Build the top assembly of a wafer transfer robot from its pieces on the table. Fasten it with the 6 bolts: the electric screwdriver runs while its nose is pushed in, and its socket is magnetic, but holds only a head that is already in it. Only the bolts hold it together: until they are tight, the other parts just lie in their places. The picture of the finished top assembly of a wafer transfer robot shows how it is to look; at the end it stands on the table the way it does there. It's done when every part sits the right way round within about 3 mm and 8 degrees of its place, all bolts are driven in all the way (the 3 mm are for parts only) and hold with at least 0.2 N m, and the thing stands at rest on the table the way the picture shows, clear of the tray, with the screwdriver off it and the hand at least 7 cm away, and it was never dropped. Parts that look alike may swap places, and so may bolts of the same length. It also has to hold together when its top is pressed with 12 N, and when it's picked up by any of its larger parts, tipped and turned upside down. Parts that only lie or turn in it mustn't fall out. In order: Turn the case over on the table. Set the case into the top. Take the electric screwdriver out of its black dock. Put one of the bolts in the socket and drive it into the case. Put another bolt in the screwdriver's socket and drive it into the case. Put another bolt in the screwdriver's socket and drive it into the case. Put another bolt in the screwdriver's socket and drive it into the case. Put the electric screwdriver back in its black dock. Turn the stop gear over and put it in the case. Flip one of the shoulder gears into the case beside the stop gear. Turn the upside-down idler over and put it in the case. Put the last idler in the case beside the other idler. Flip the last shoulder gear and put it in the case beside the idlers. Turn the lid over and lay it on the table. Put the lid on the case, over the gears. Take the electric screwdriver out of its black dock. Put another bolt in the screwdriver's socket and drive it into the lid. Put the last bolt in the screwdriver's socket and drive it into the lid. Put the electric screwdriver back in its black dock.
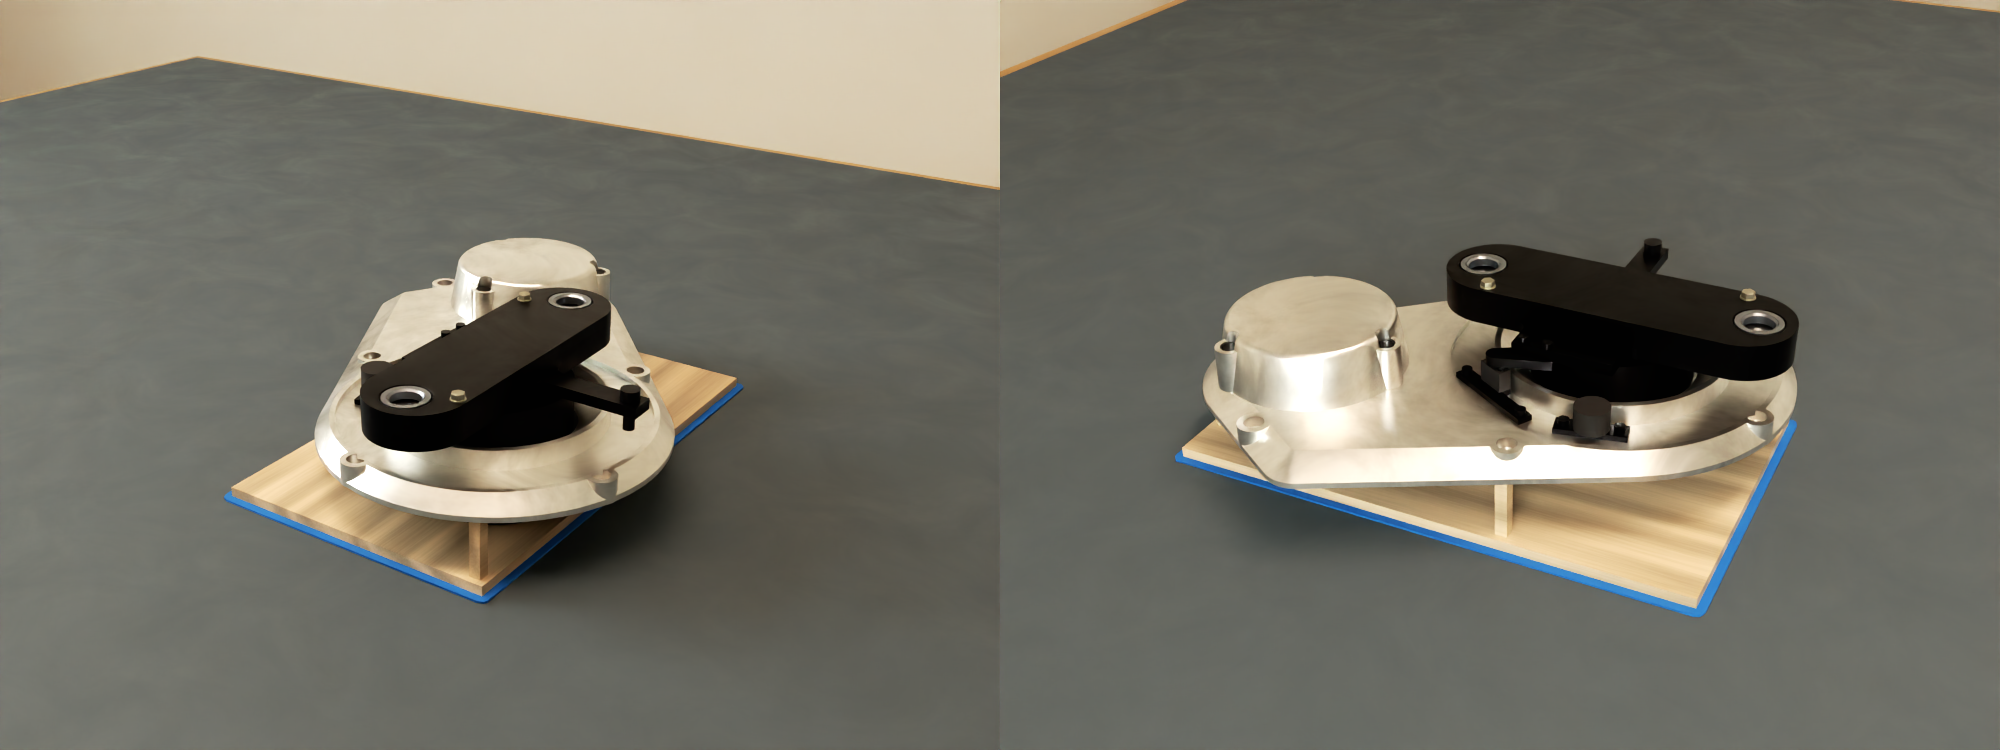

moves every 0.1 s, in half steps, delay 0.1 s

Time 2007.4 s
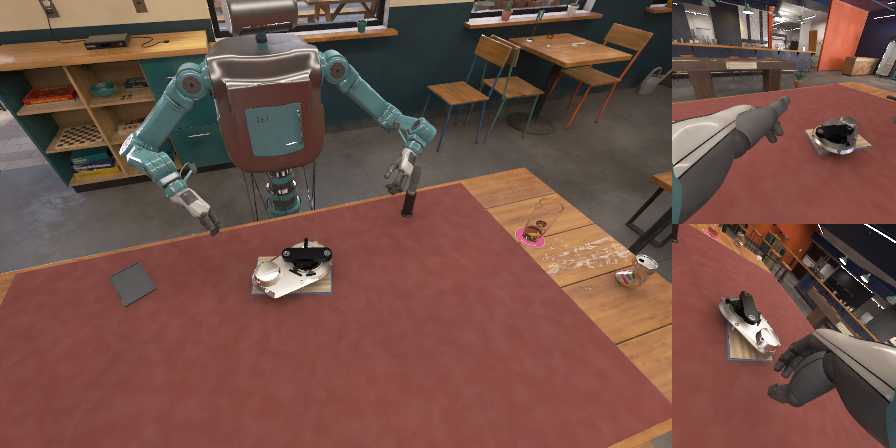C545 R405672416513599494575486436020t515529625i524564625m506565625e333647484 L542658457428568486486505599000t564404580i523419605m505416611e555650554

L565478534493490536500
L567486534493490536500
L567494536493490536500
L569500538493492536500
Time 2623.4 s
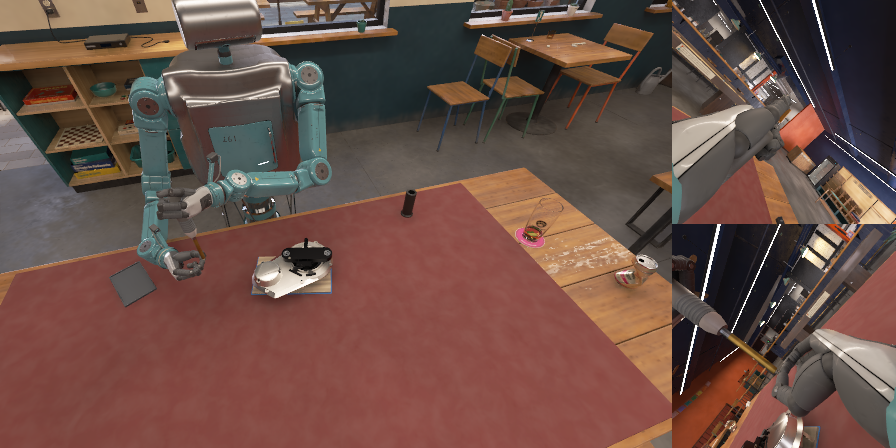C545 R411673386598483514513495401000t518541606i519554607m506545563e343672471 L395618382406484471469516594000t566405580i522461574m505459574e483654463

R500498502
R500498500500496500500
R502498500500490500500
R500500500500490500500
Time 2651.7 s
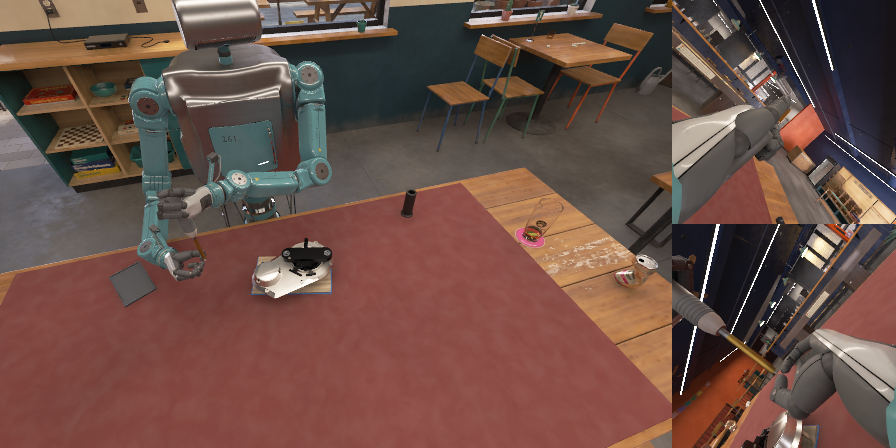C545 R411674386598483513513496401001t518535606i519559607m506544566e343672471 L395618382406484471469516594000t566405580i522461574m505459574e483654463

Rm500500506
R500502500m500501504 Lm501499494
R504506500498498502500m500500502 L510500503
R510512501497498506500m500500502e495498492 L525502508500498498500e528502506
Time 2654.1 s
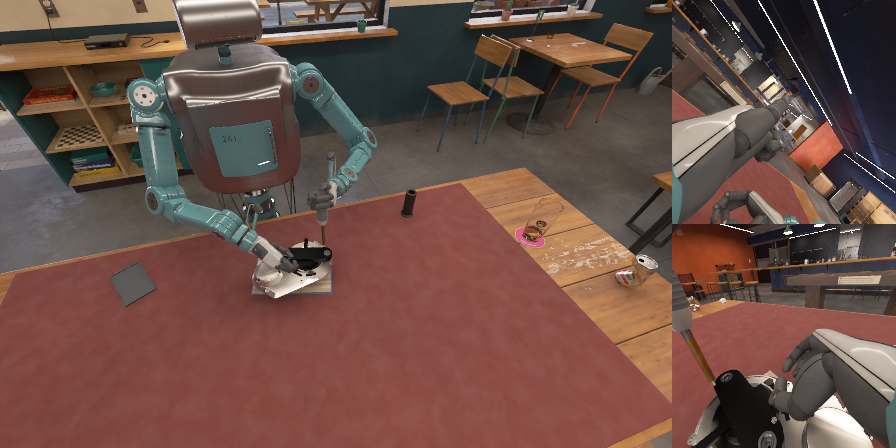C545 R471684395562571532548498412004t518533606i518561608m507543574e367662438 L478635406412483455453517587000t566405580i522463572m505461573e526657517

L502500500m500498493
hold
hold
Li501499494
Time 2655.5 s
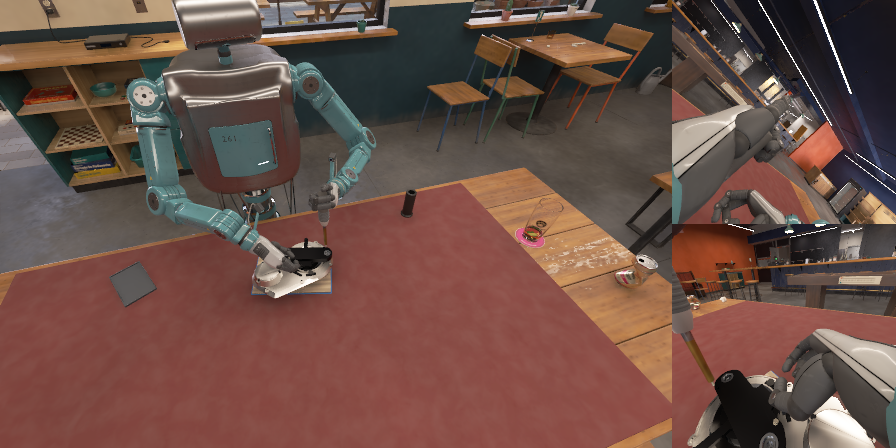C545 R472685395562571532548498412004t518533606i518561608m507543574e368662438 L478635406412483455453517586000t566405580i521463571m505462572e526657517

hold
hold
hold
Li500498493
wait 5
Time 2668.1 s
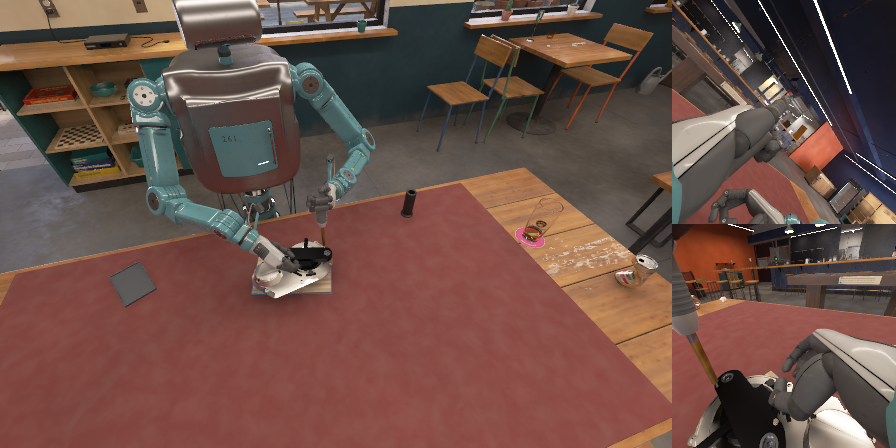C545 R472685395562571532548498412004t518533606i518561608m507543574e368662438 L477636405412483455453517586000t566405580i521464571m505462572e525658516

hold
hold
hold
hold
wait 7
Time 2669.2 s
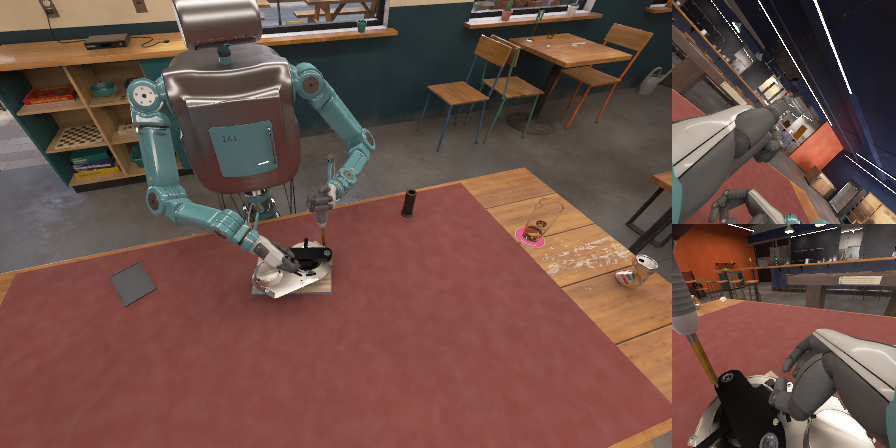C545 R472685395562571532548498412004t518533606i518561608m507543574e368662438 L477636405412483455453517586000t566405580i521464571m505462572e525658516

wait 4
L498502500
hold
L500502500
hold
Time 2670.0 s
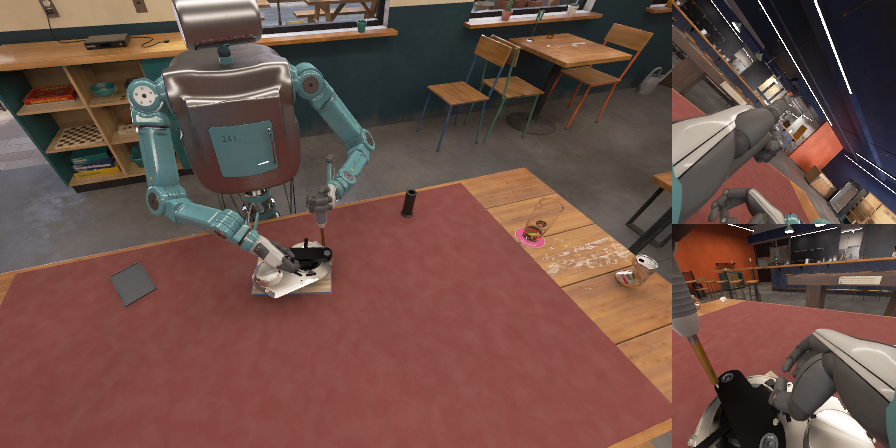C545 R472685395562571532548498412004t518533606i518561608m507543574e368662438 L477636405412483455453517587000t566405580i521464571m505462572e525658516

hold
L500502500
hold
hold
L500500500
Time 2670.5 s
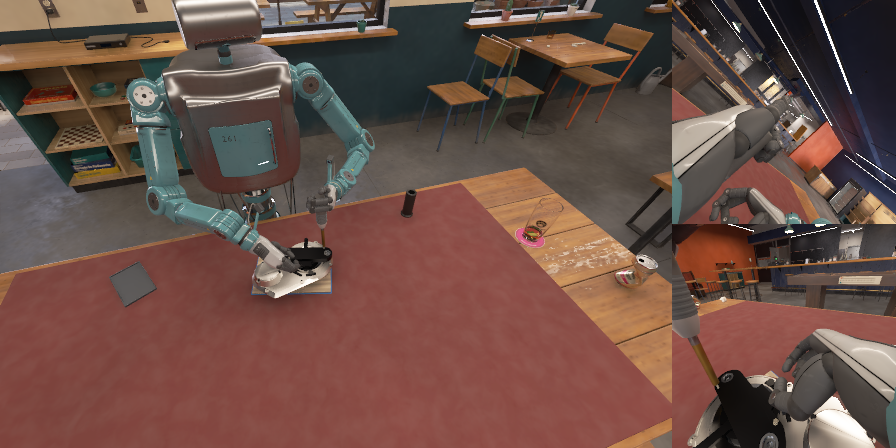C545 R472685395562571532548498412004t518533606i518561608m507543574e368662438 L477637405412483455453517587000t566405580i521464571m505462572e525659516

L500502500
hold
L500502502
hold
hold
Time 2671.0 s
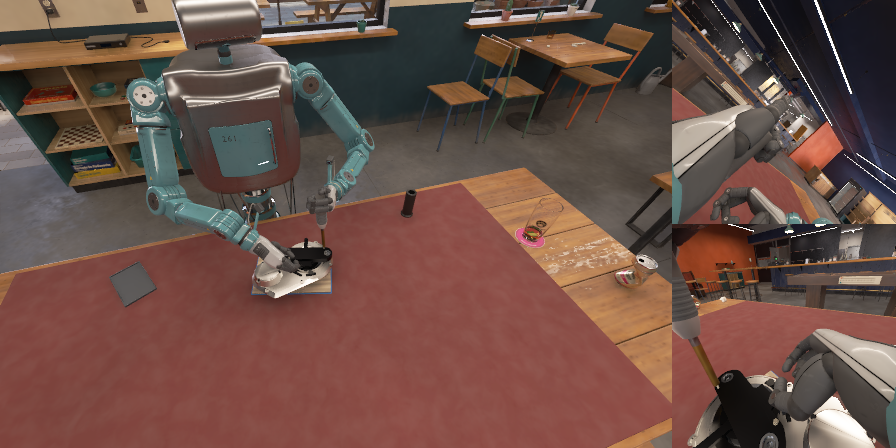C545 R472685395562571532548498412004t518533606i518561608m507543574e368662438 L477637405412483455453517586000t566405580i521464571m505462572e524659516

L498500500
hold
L498502498
L500502498
hold
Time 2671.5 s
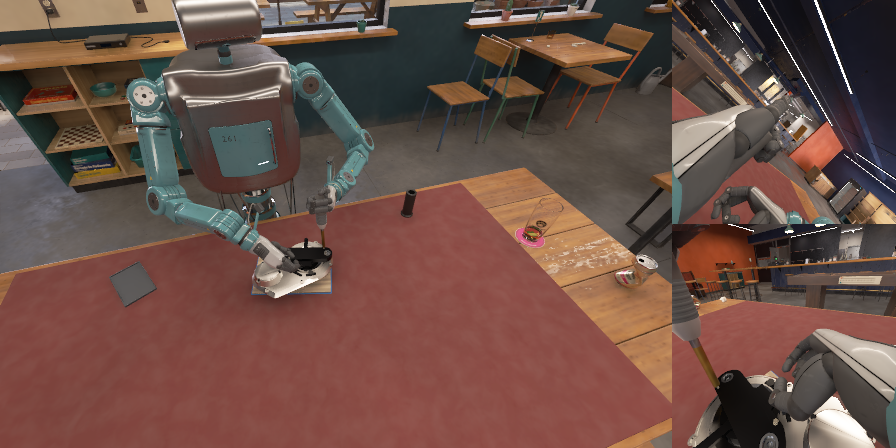C545 R472685395562571532548498412004t518533606i518561608m507543574e368662438 L476638405412483455453517586000t566405580i521464571m505462572e524659516

L502500500
hold
L500500502
hold
hold
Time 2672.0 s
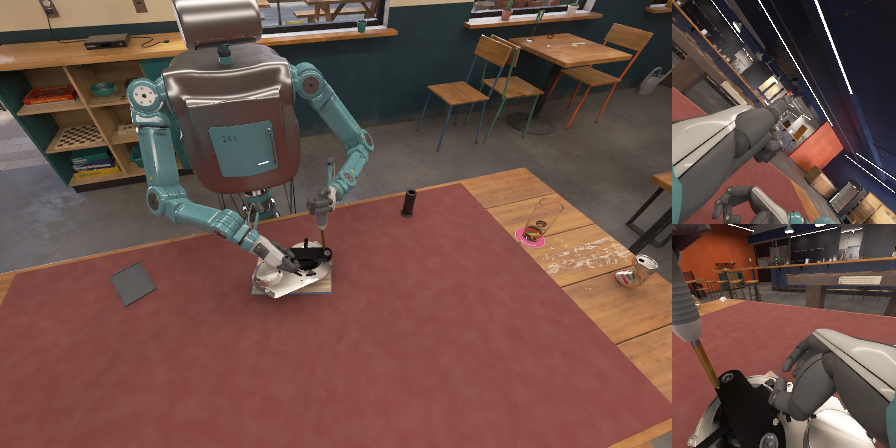C545 R472685395562571532548498412004t518533606i518561608m507543574e368662438 L477638405412483455453517586000t566405580i521464571m505462572e524659516

L500500500
hold
Le529478492
hold
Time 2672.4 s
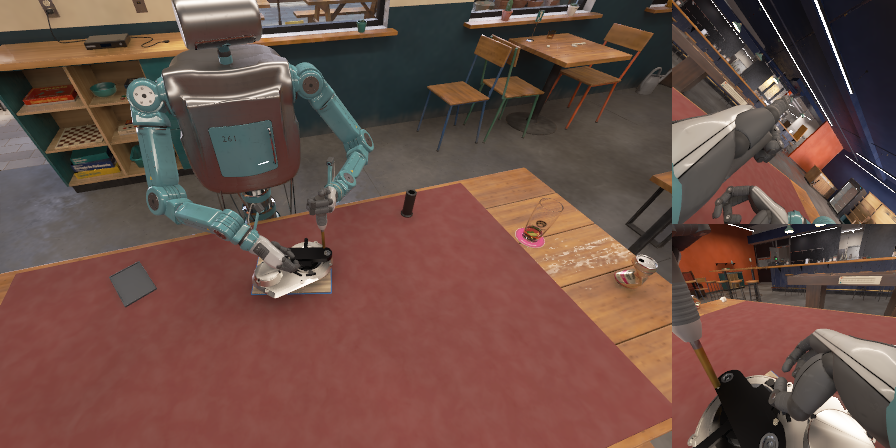C545 R472685395562571532548498412004t518533606i518561608m507543574e368662438 L477638405412483455453517586000t566405580i521464571m505462572e524659516

hold
hold
hold
L500502500
L500506500
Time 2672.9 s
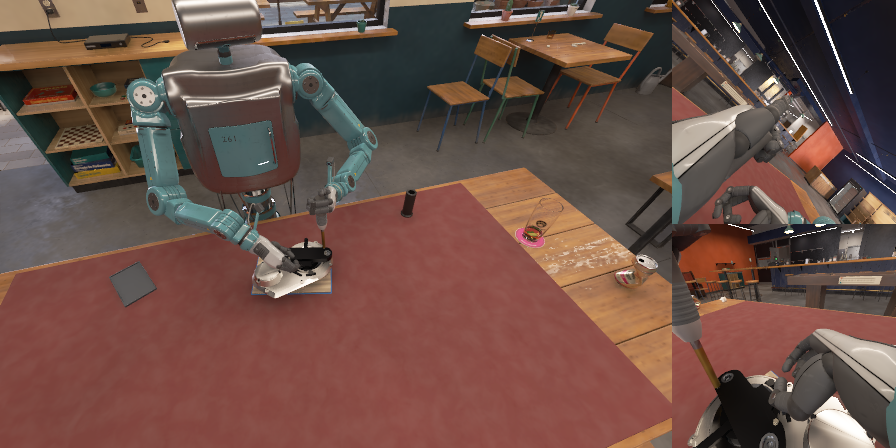C545 R472684395562571532548498412004t518533606i518561608m507543574e368662438 L477638405412483455453517586000t566405580i521464571m505462572e527657516

L500510500
L500512500
hold
hold
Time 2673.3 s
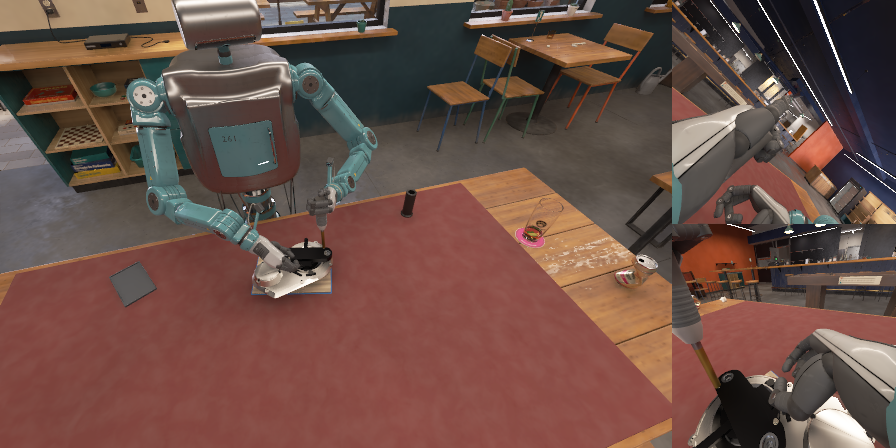C545 R472684395562571532548498412004t518533606i518561608m507543574e368662438 L477639405412484455453517586000t566405580i522464571m505462572e527657516

hold
hold
hold
hold
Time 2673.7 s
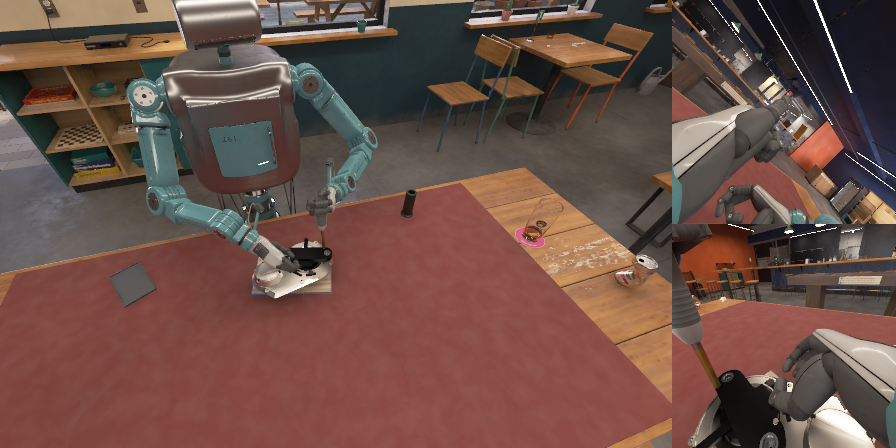C545 R472685395562571532548498412004t518533606i518561608m507543574e368662438 L476639405412484455453517586000t566405580i522464571m505462572e527657516

hold
hold
Le504494498
hold
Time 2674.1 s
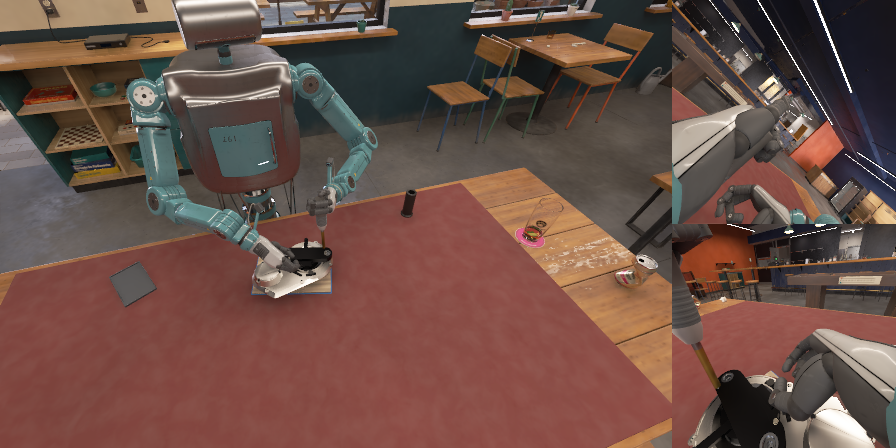C545 R472684395562571532548498412004t518533606i518561608m507543574e368662438 L476639405412484455453517586000t566405580i522464571m505462572e527657516

hold
L500508500
hold
L502508500
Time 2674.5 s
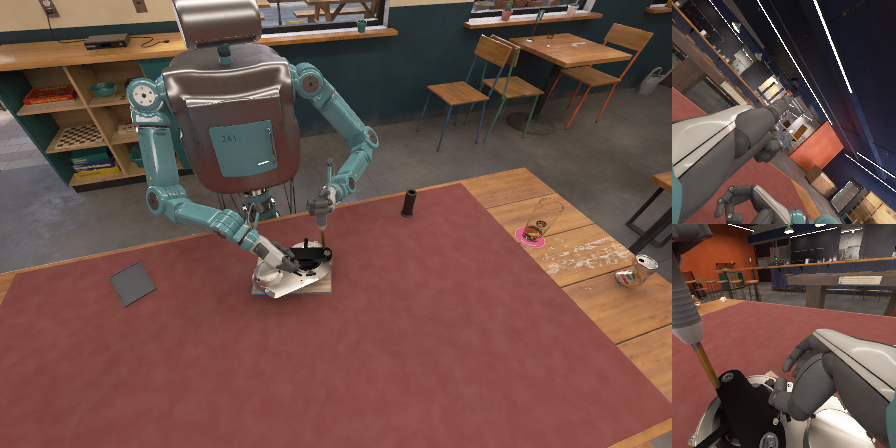C545 R472685395562571532548498412004t518533606i518561608m507543574e368662438 L476639405412484455453517586000t566405580i522464571m505462572e528656515

hold
hold
L502510500
hold
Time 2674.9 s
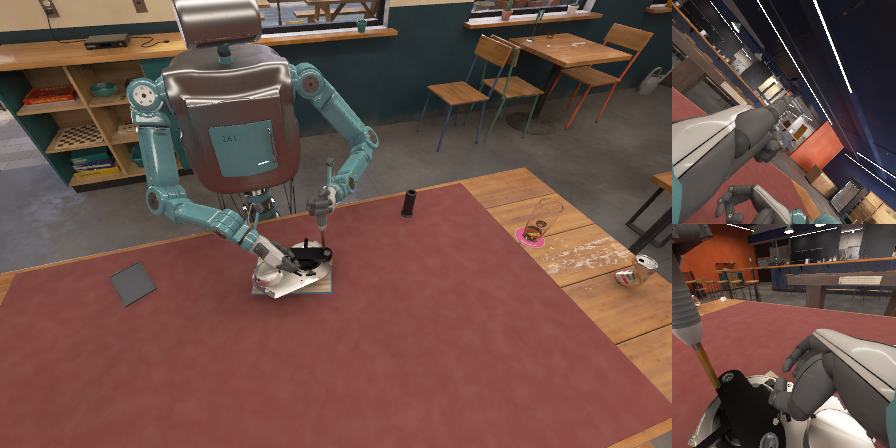C545 R472684395562571532548498412004t518533606i518561608m507543574e368662438 L477639405412484455453517586000t566405580i522464571m505462572e528656515

hold
L500508498
hold
hold
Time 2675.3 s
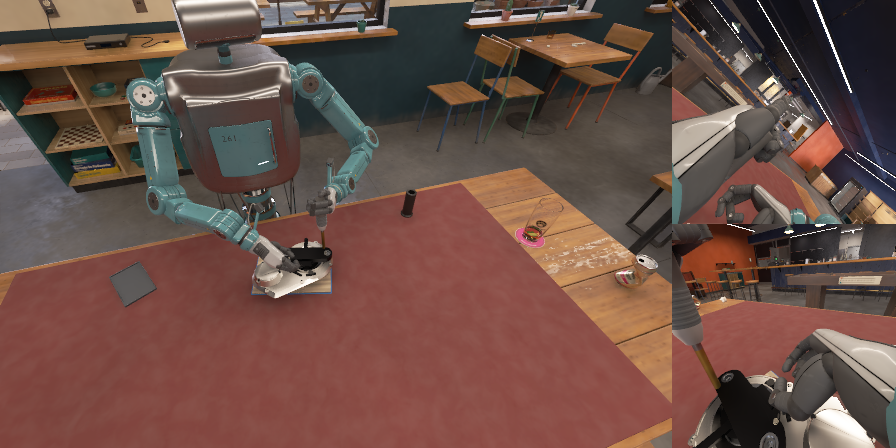C545 R472684395562571532548498412004t518533606i518561608m507543574e368662438 L476639405412484455453517586000t566405580i522464571m505462572e528656515

L502508500
hold
hold
L502510500
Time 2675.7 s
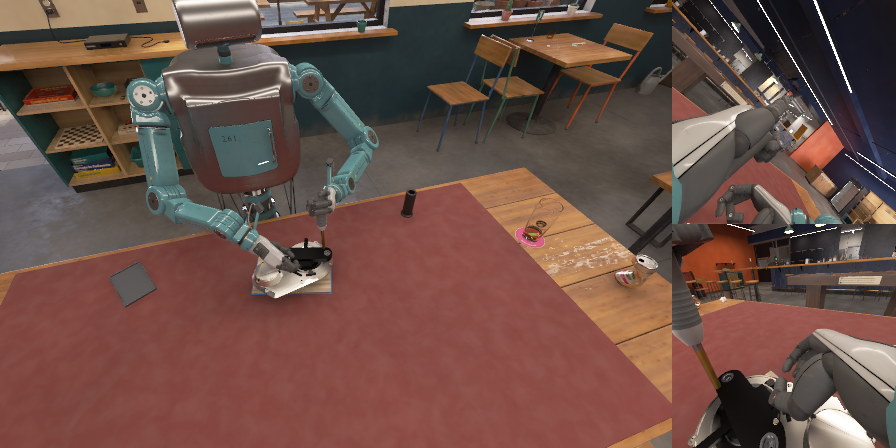C545 R472684395562571532548498412004t518533606i518561608m507543574e368662438 L476640405412484455453518586000t566405580i522464571m505462572e528656515

hold
hold
hold
hold
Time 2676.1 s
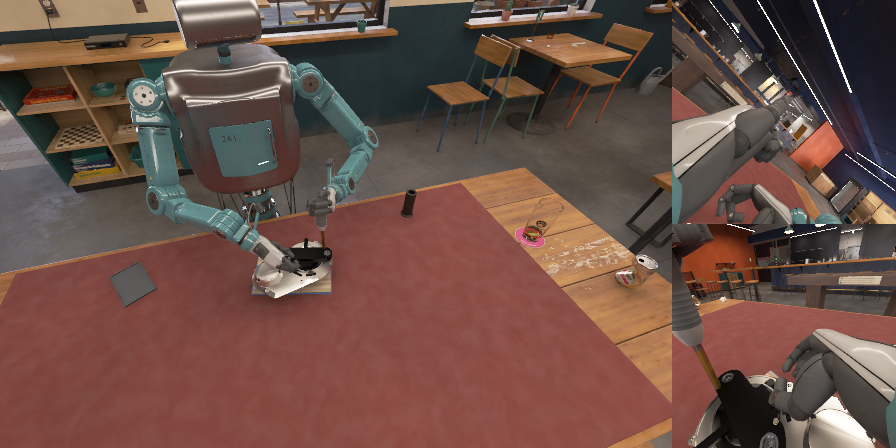C545 R472684395562571532548498412004t518533606i518561608m507543574e368662438 L476640405412484455453518586000t566405580i522464571m505462572e528656515

hold
hold
hold
L502510498
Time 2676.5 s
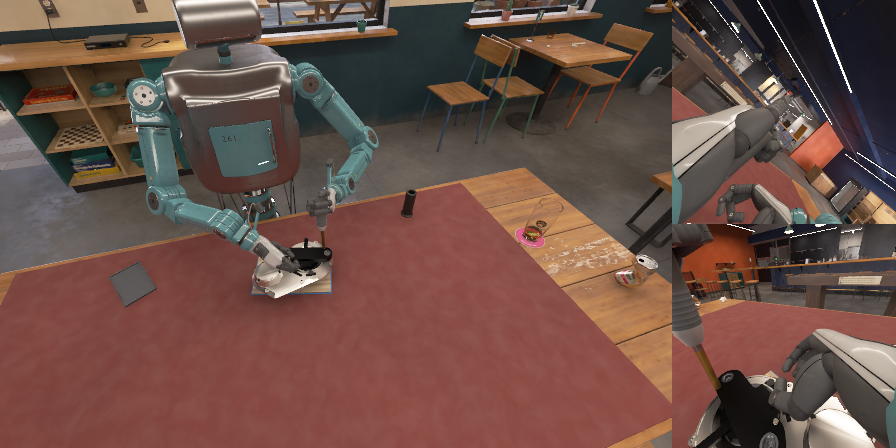C545 R472684395562571532548498412004t518533606i518561608m507543574e368662438 L476640405412484455453518586000t566405580i522464571m505462572e528656515

hold
hold
hold
hold
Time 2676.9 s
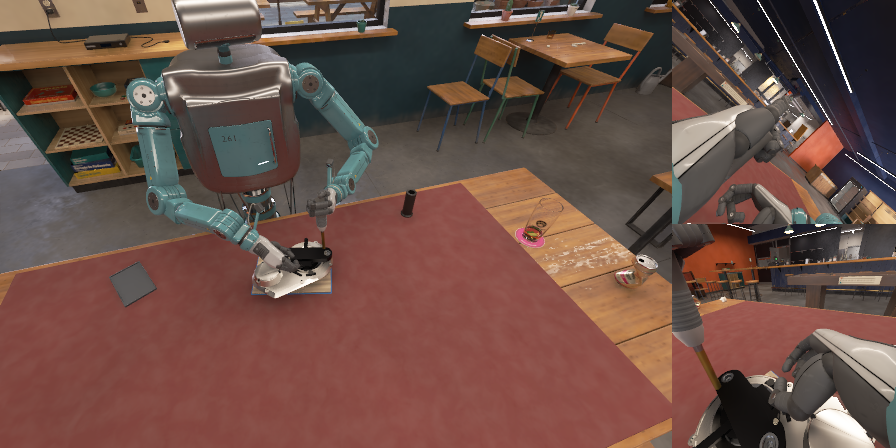C545 R472684395562571532548498412004t518533606i518561608m507543574e368662438 L476640405412484455453518586000t566405580i522464571m505462572e528656515

hold
L502508500
hold
hold
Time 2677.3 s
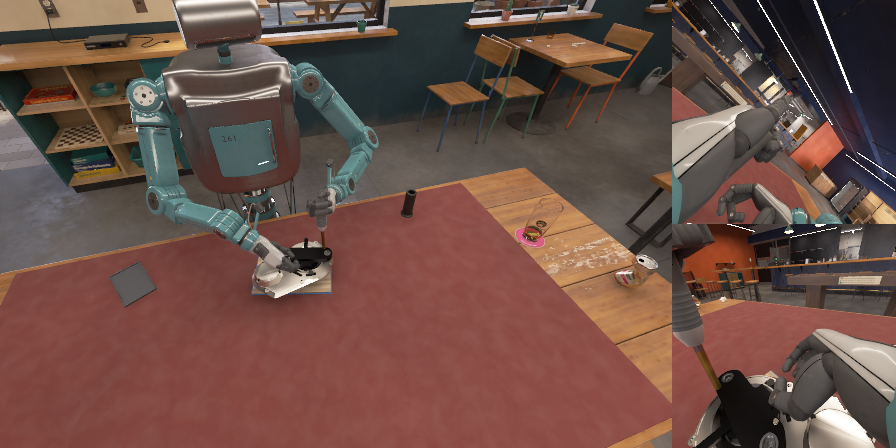C545 R472684395562571532548498412004t518533606i518561608m507543574e368662438 L476640405412484455453518586000t566405580i522464571m505462572e528656515

hold
L502510500
hold
hold
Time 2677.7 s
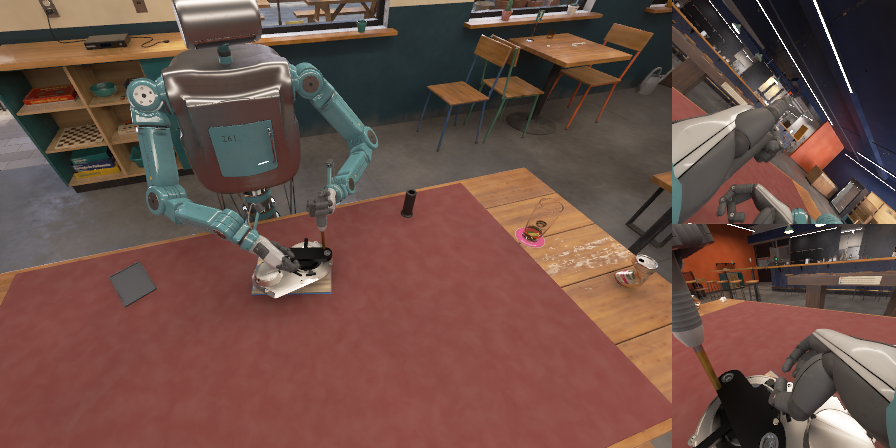C545 R472684395562571532548498412004t518533606i518561608m507543574e368662438 L477640405412484455453518586000t566406580i522463571m505462572e528656515

hold
hold
hold
hold
hold
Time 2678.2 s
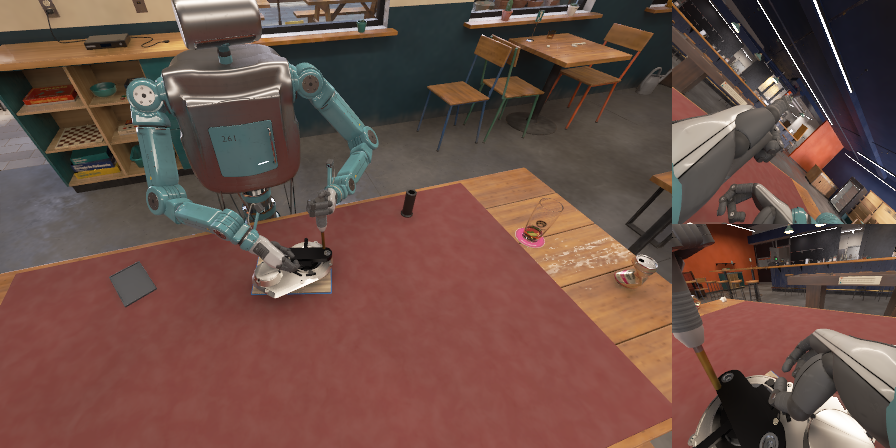C545 R472684395562571532548498412004t518533606i518561608m507543574e368662438 L476640405412484455453518586000t566406580i522463571m505462572e528656515

hold
hold
hold
hold
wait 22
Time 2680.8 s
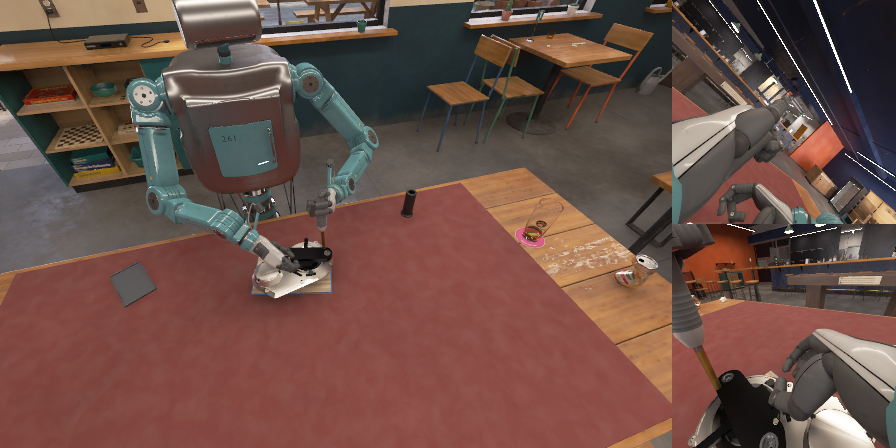C545 R472684395562571532548498412004t518533606i518561608m507543574e368662438 L477640405412484455453518586000t566406580i522463571m505462572e528656515

hold
hold
hold
hold
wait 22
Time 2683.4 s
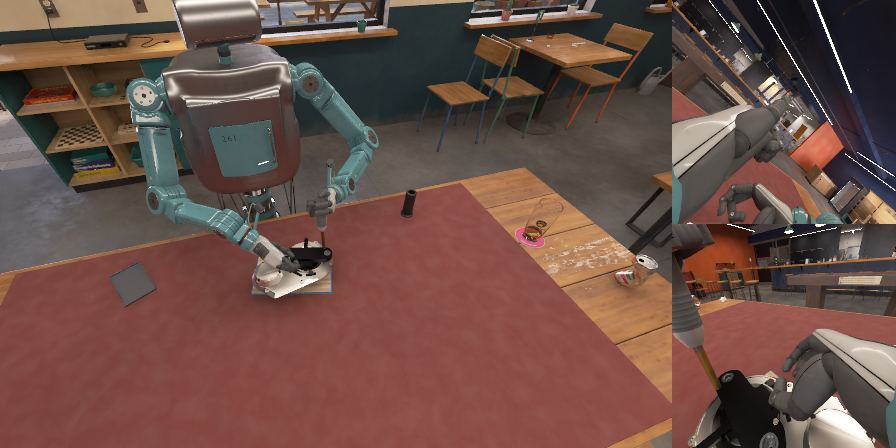C545 R472684395562571532548498412004t518533606i518561608m507543574e368662438 L477640405412484455453518586000t566406580i522463571m505462572e528656515

hold
hold
hold
hold
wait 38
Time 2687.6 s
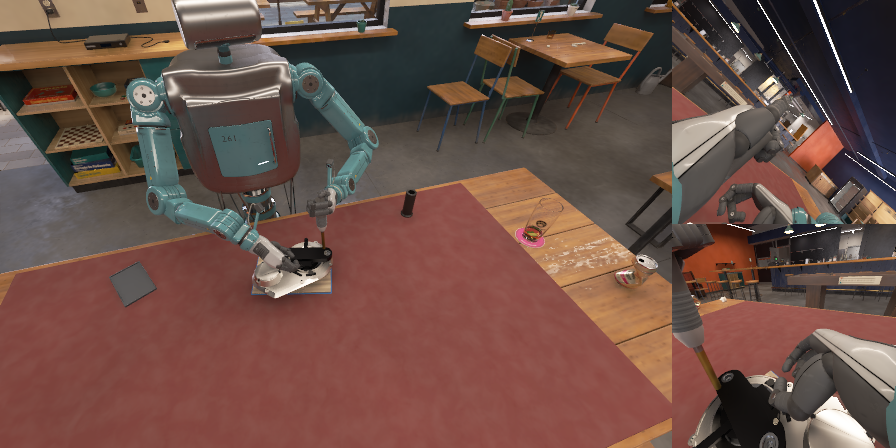C545 R472684395562571532548498412004t518533606i518561608m507543574e368662438 L477640405412484455453518586000t566406580i522463571m505462572e528656515

hold
hold
hold
hold
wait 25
